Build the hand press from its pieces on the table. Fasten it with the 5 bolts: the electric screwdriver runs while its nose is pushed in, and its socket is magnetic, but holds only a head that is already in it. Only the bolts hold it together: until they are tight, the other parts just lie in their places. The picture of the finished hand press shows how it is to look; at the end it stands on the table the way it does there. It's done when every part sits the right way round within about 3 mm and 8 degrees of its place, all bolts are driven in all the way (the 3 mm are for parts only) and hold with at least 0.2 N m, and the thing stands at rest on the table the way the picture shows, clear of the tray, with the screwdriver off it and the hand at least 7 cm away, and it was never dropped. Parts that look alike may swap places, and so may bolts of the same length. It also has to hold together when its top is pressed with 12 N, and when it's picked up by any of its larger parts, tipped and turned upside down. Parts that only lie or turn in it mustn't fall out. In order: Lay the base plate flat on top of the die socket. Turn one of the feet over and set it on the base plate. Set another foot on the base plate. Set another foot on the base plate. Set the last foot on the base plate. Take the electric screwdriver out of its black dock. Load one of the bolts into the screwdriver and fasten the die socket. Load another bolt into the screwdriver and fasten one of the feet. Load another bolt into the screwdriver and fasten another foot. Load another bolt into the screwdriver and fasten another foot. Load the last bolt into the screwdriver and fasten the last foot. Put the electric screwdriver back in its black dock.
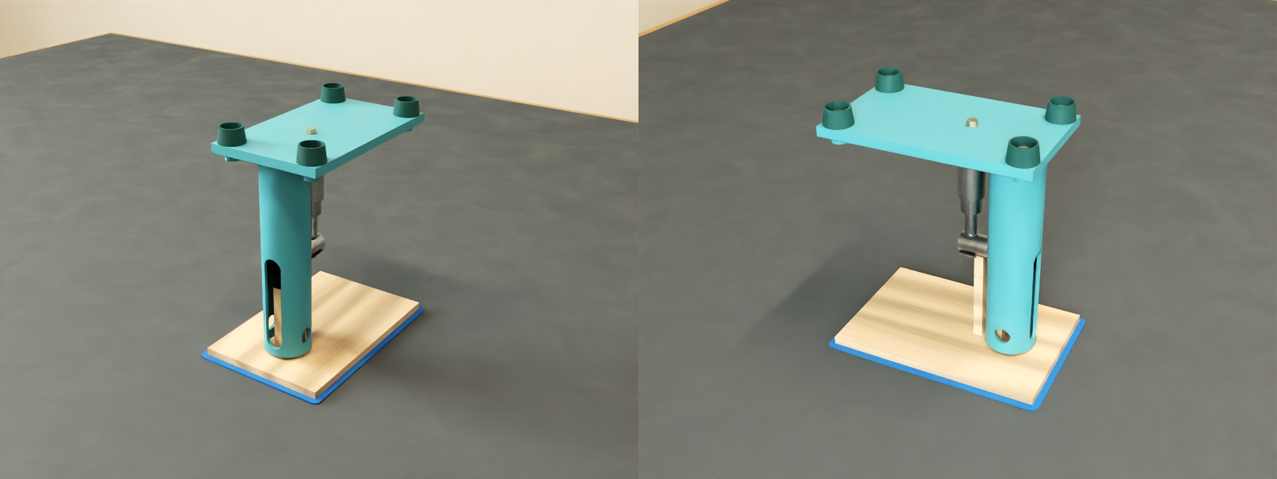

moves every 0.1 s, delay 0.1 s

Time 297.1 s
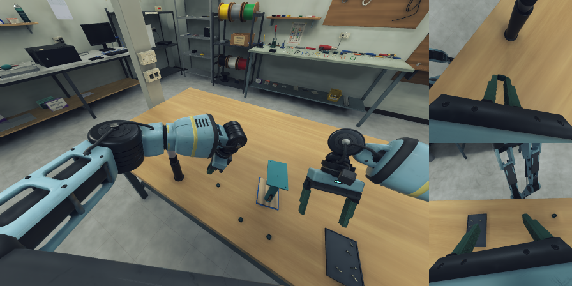C544 R576608282481579442405501532092e633561252 L497625335462593505513499599015e448558304

hold
hold
hold
hold
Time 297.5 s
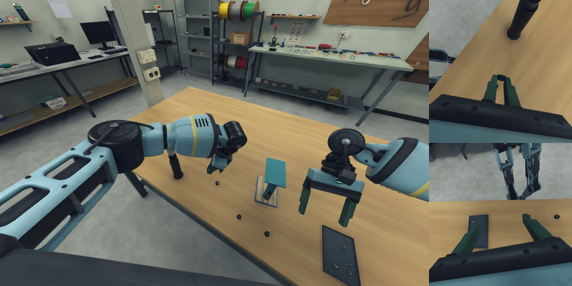C544 R577608281481579441405501532092e633560250 L497626335463593505513500599015e448558303

hold
hold
hold
hold
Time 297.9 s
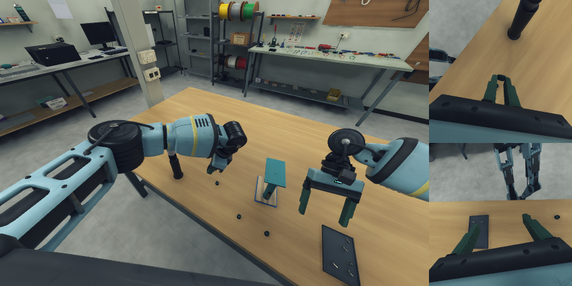C544 R577608281481579441405501532092e633561251 L497626335463593505513500599015e448558304

hold
hold
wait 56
L501500500500500499500
L503500499500500497500
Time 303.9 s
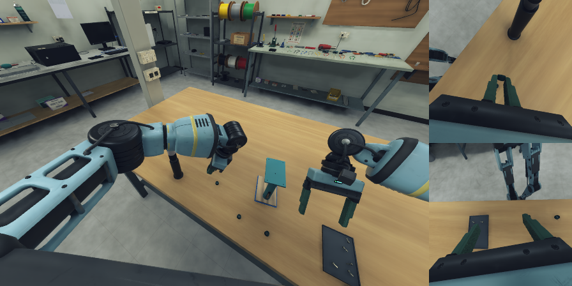C544 R577608281481579442405501532092e633561251 L497626335463593505513500599015e448558304

L507499497499500494500
L512498495498500490500
L518497494497501485500
L524496493496501480500
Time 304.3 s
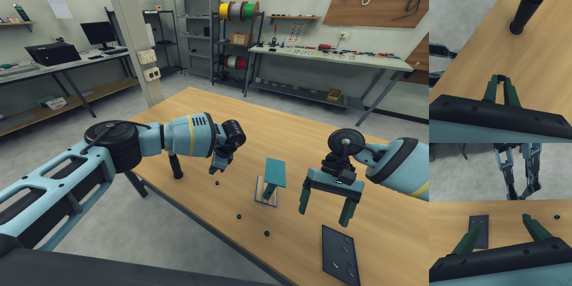C544 R577608281481579442405501532092e633561251 L501625333474596503513500599015e444559304

L529494491496501476500
L532493490496501473500
L533492489495501472500
L533492489495501471500
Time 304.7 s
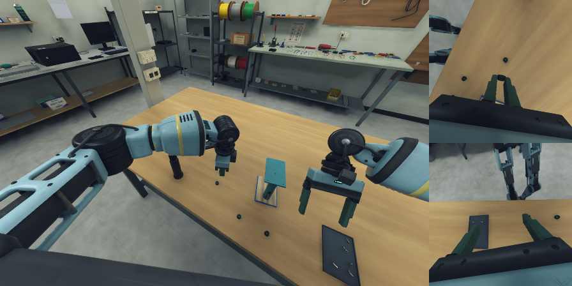C544 R577608281481579442405501532092e633561251 L514622329510599497515501599015e435564303

L533491490495501471500
L533490490495501471500
L533489489495501471500
L532488489495501471500
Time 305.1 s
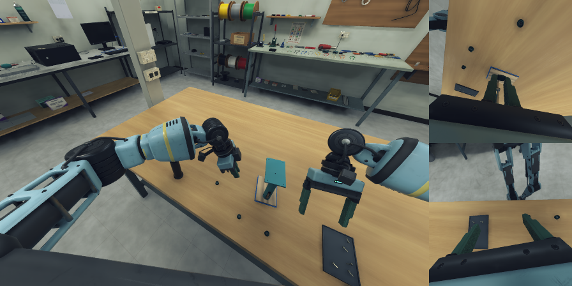C544 R577608281481579442405501532092e633561251 L528618325551586489517502598016e429574300

L532487489495501472500
L531487490496501472500
L529487490496500473500
L525489492496500475500
